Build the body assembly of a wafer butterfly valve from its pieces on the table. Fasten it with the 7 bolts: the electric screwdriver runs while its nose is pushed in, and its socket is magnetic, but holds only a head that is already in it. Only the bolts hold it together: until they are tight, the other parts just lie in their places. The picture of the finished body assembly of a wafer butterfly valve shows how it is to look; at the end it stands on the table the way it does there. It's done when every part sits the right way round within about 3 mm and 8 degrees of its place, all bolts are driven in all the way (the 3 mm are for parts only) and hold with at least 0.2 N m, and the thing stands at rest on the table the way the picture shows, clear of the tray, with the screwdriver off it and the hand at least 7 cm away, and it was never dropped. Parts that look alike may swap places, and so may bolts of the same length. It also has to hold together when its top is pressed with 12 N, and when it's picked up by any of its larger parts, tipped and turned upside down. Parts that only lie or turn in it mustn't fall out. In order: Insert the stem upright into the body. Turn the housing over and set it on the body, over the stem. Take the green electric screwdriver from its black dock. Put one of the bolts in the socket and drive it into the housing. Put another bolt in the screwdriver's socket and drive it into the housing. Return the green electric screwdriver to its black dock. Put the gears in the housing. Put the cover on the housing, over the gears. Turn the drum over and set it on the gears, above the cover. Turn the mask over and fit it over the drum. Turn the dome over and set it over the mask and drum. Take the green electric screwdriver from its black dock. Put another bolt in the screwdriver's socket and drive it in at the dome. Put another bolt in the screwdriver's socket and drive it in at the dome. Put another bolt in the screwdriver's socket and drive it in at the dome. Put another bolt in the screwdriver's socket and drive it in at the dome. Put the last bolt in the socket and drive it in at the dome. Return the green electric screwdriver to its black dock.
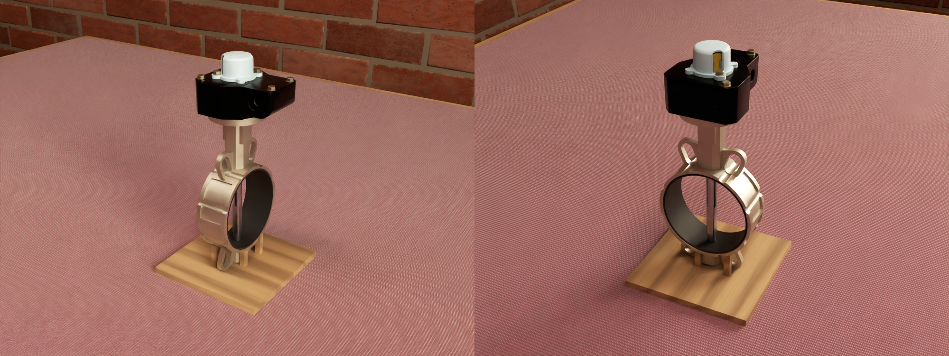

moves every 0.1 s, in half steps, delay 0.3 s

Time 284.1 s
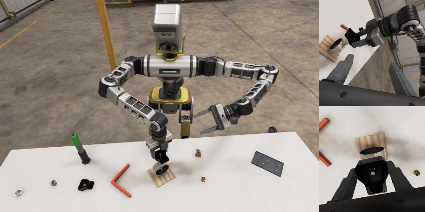C541 R494693385499600500585501552058e438624427 L537658399407535486463426556070e634633462

hold
R498504501
R498502501500502500500
R499500498
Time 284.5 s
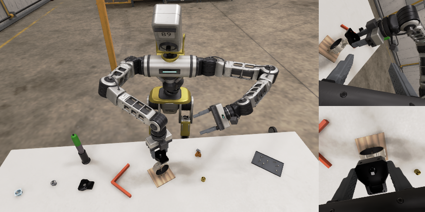C541 R494694385500600500586500551058e438624427 L537658398407535486463426556070e634633462

R499500498501502502500
R502500499
R503500500
hold
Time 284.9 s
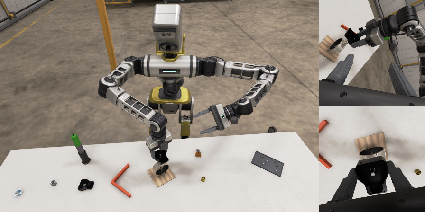C541 R494694385500600500587500550058e438624427 L537658398407535486463426556070e634633462

R502500503
R500502503
hold
R498502501500498500500
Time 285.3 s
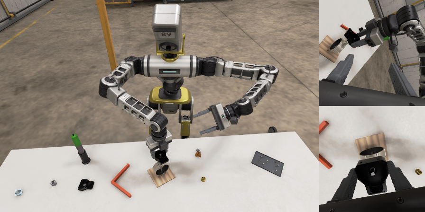C541 R495694385499600501587500549058e438624427 L537658398407535486463426556070e634633462

hold
hold
hold
hold
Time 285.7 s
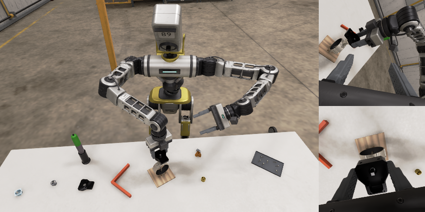C541 R494694385500600500587500550058e438624427 L537658398407535486463426556070e634633462

hold
R500502500500500500514
R500502500500500500510
hold
R500488500
R500474500
R500464500e501476504
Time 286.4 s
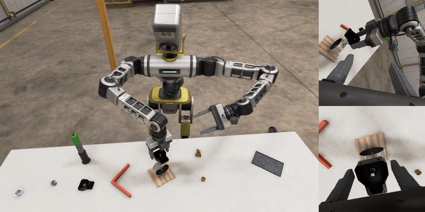C541 R494694385500600500587500550068e438624427 L537658398407535486463426556070e634633462

R500460500
R502462499
R499466498
R499478498
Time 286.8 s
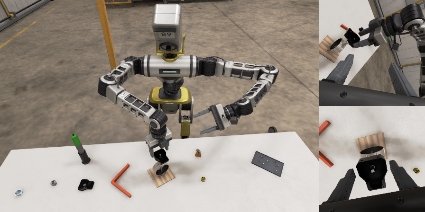C541 R494690385500600500587500550068e438621428 L537658398407535486463426556070e634633462

hold
hold
hold
hold
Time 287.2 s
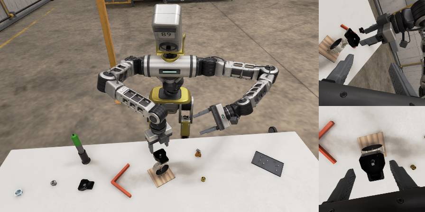C541 R494683385500600500587501550068e438618428 L537658398407535486463426556070e634633462

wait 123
R490498503500504500500
R468496507500514500500
R441494511500522500500
R421492514500530500500
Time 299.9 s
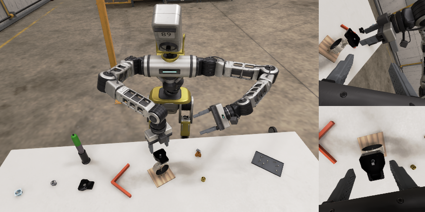C541 R494682385499600500587500550068e438618428 L537658398407535486463426556070e634633462

R410490517500534500500
R404490519500538500500e427486542
R402490518501538502500
R402488518501538502500
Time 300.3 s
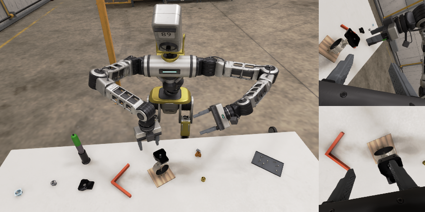C541 R478681388500600499596500529068e423616434 L537658398407535486463426556070e634633462

R400488519500538500500
R399488518500538500500
R399488518501538502503e446500555
R400488517501538502500
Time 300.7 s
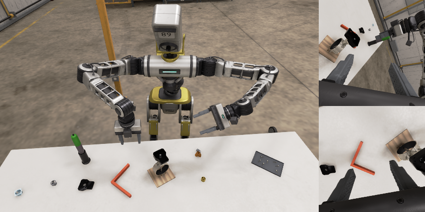C541 R458678392500600499600501504068e411615442 L537658398407535486463426556070e634633462

R402490518500538500496
R400492519500540500500
R402490518500540500500e465508553
R402488518500538500500
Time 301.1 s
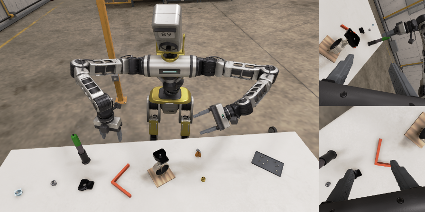C541 R433676396500600500596500471068e396616458 L537658398407535486463426556070e634633462

R402488518501538502500
R399490518501538502500
R403492517500536500500
R412494516500534500500
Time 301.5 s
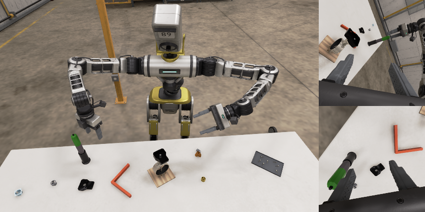C541 R411673400500600500583500444067e389619469 L537658399407535486463426556070e634633462

R425498513501530502500e491504522
R444506509500522503500
R466514505498512501500
R485520504500506500500
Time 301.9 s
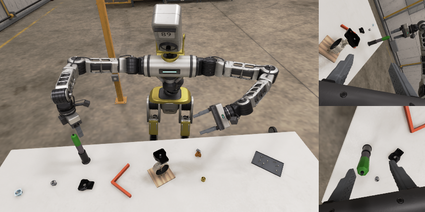C541 R392672404500600500565500424067e386622475 L537658398407535486463426556070e634633462

R496516501
hold
hold
R500500500
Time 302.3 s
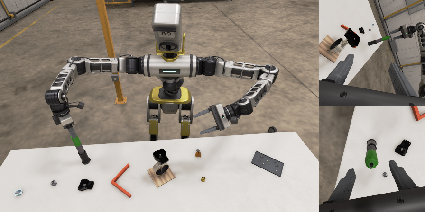C541 R387675405500600500560500420067e385623477 L537658398407535486463426556070e634633462

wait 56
R500500500500500500487
R500508500
R500520500500498500478
R500526500
R500528500500498500500
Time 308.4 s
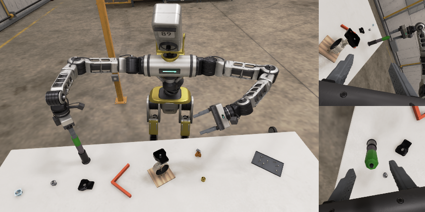C541 R387676405500600500561500420054e385623477 L537658398407535486463426556070e634633462

R501526502
R501524502
R501524502
R500522500500500500503
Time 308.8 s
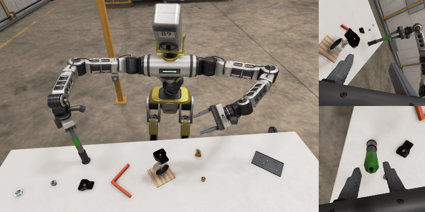C541 R387681405499600500562500421044e385624476 L537658398407535486463426556070e634633462

R498522501
R500522500500500500494
R500520500
R500520500
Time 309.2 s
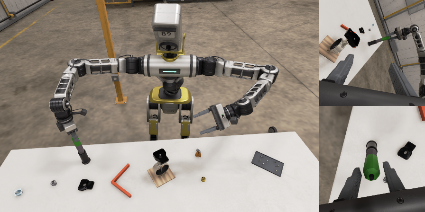C541 R388686405499600500562500421047e384626476 L537658398407535486463426556070e634633462

R500520500
R500520500
R500520500
R500518500
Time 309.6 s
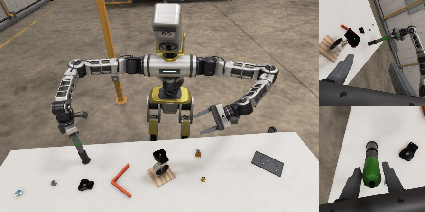C541 R387691405499600500562500421041e384627476 L537658398407535486463426556070e634633462

R500516500
R500512500
R500508500
hold
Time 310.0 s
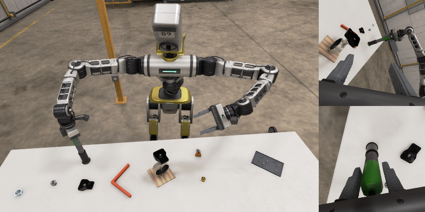C541 R388695405499600500562500421041e384628476 L537658398407535486463426556070e634633462

hold
R500500500500500500460
hold
hold
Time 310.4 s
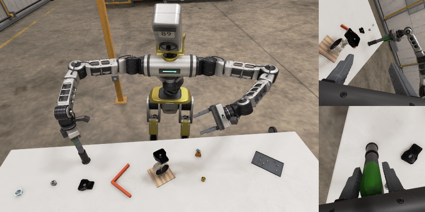C541 R388697405499600500562500421041e384629476 L537658398407535486463426556070e634633462

hold
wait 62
R502498499 L503502500502500499503
R502490499 L523516501511496494500
R502478499 L547530500522492489491
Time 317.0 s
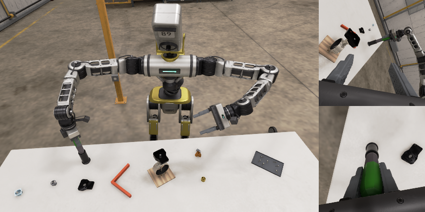C541 R387697405499600500562500421030e384628476 L537658398407535486463426556070e634633462

R500462500e501486504 L569540499531486485500
R500448500 L582548499537482480494
R499434498 L590554500541480477500
R502426499 L594556500541478477495
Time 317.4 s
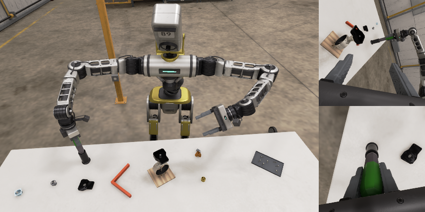C541 R388694405500600500562500421030e384627476 L544663398410542486457422546064e636633465

R504418499 L596560501539474476500
R510416503 L597560500538472474496
R524424505 L597556500537470475500
R539436506e506476501 L597556500534468475496
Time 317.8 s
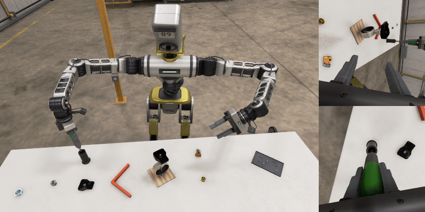C541 R387682405500600500562500421030e385625477 L561673398419557488441421518055e637634470

R559446509 L596556501533468473500
R576452511 L596556501531466475496
R587458513 L596556499529464476500
R592460514 L598554497527464475496
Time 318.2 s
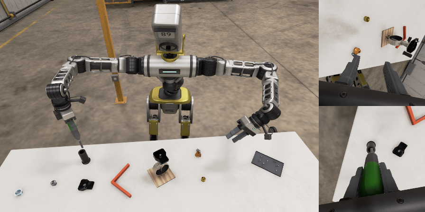C541 R392666406499600500562500421030e386620477 L583686398434574489428433481047e638635473

R592460514e514470485 L598554497524462472500e496494488
R592460514 L596554499521460472496
R594460513 L596550499520460473500
R594460513e528462474 L599552499520460473496
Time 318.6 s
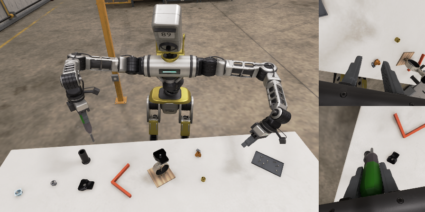C541 R411656408499600499562500421030e387616475 L604698398452587492427455449039e638636473

R594460513 L598552497514458472500
R594460513 L597554500511458472496
R592460514 L592552499510460473500
R591460515e543454473 L583550498508464474500
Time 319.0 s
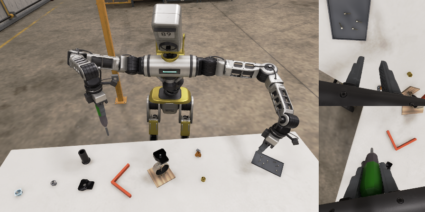C541 R431648411499600499562500421030e392608470 L626710398472596496441479422031e637635469

R591460515 L564544500505472479500
R592462514 L544538499502482486500
R592462514e557460476 L523532501500490493500
R592462514 L507524500500496497503
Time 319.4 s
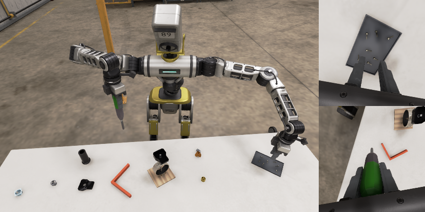C541 R452639414499600499562500421030e401599463 L646721398493600499465496407027e635637463

R591462515 L502512499
R587464513e567464483 L500504500500500500496
R576472511
R562484509
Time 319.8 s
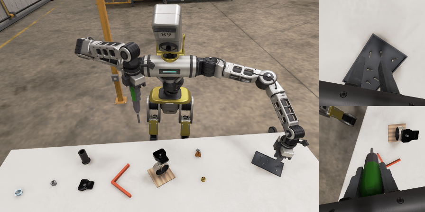C541 R475630418500600499562500421030e417588456 L652729398499600500474500404030e633640458

R542498506
R525510504
R511516502
R503516500
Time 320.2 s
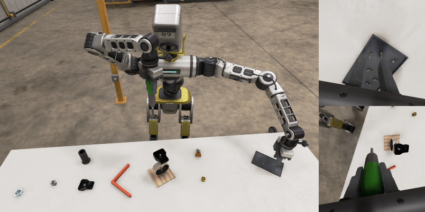C541 R489626420500600499562500421030e426584454 L652729398499600500474499404027e633640459

R500510500
hold
hold
hold
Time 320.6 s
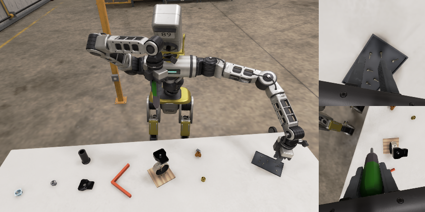C541 R492629421500600499562499421030e428585452 L652729398499600500474499404027e633640459

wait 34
L498504501500500500493
L498514504
L496520505500500500494
L496522505
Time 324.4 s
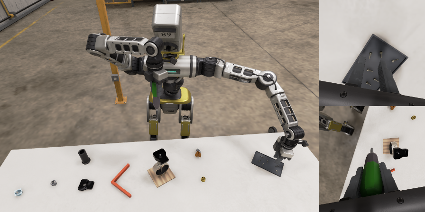C541 R492630421500600499562499421030e428585452 L652729398499600500474499404027e633640459

L496522505
L500520503
L500516503
L500510500
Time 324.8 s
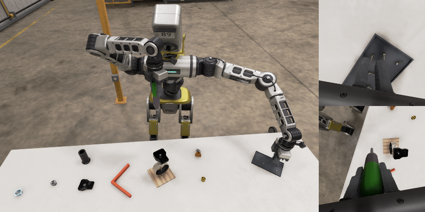C541 R492630421500600499562499421030e428585452 L651733399499600500474500404013e633641458

L499506498500502500503
hold
L501502502500500500495
L501502502498500501484
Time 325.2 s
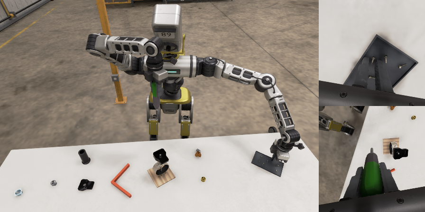C541 R492630421500600499562499421030e428585452 L651736399500600500473499404017e632643457

hold
L500502500500500500500
hold
hold
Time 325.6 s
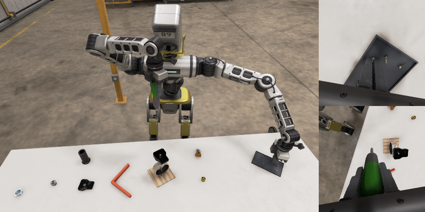C541 R492630421500600499562499421030e428585452 L651736399499600499473499404002e632643457

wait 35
L498490501
L496474501
L487462502501508504500
L471458504502518509500
L448460507502528513500
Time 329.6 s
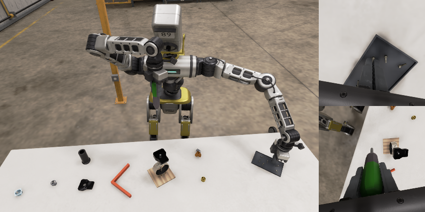C541 R492630420500600499562499421030e428585452 L651736399499600499473499404002e632642458

L427462509501540519500
L414464512501550524500
L405468516499556528500
L399470515495558531500
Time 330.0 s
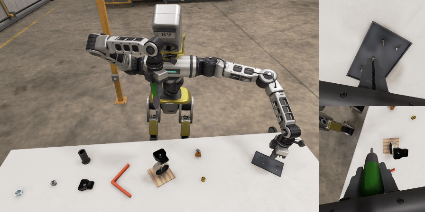C541 R492630421500600499562499421030e428585452 L644727400494600500461498408002e635639463

L398472513492556533500e502492503
L398470513489556533500
L397468512487554532500
L398468513485554534500
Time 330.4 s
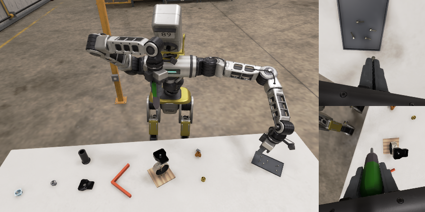C541 R492630421500600499562499421030e428585452 L624719403476597505429486431002e636638467

L399470515482552536500
L398468513477550537500
L398466513475548536500
L398466513472548536500
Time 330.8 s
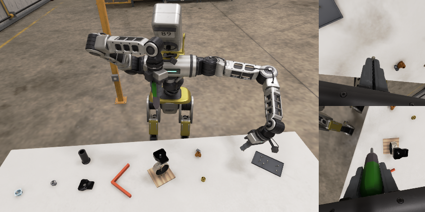C541 R492630421500600499562499421030e428584452 L601713406456589510414461468002e636637466

L400466512470546537500
L400464512467542537500e493500480
L400464512466540538500
L402464513464538539500
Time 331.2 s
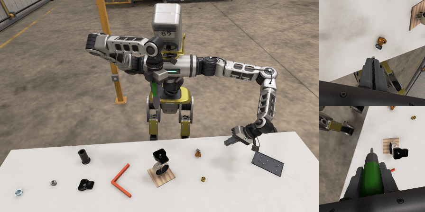C541 R492630421500600499562499421030e428584452 L579705409438577514423437510002e636638465

L402466513461536539500
L402464513459534538500
L401464514457530539500
L402464513455528541500e479518465
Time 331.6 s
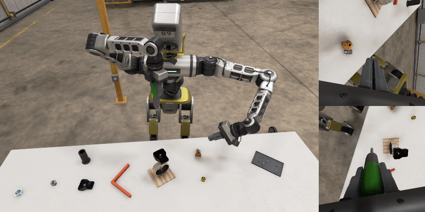C541 R492630421500600499562499421030e428584452 L554697412422559519457427552002e633640459

L404464511455526541500
L404464511455522541500
L405466513454518542500
L407466512453516540500
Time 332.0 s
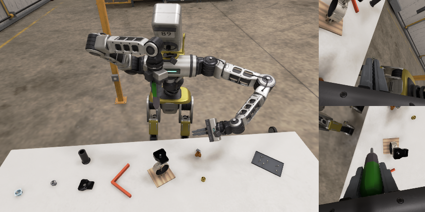C541 R492630421500600499562499421030e428584452 L535690415413544521488439578002e630643453

L410466512454512539500
L417472512461508534500
L428478511467506527500e461536474
L444486509479502515500
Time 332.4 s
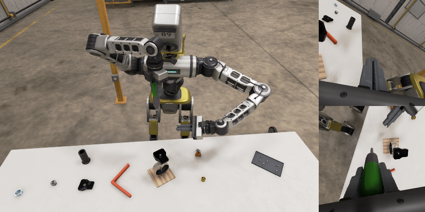C541 R492630421500600499562499421030e428585452 L514682417406524523516470594002e623652445

L456492508489500508500
L466498508
L476500505
L488500504500500500500
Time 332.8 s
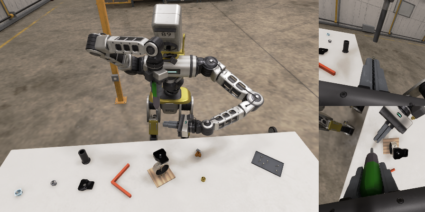C541 R492630421500600499562499421030e428584452 L497677420403510524524498597002e613661439

hold
hold
hold
hold
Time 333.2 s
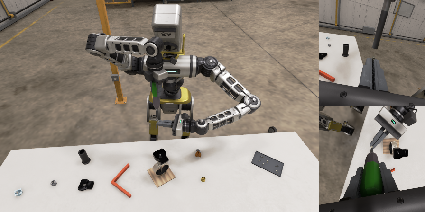C541 R492630421500600499562499421030e428584452 L492676421403509523524500597002e611662437

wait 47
R501504502
R504510502
R504512502
R504512502e501498502
R501510502
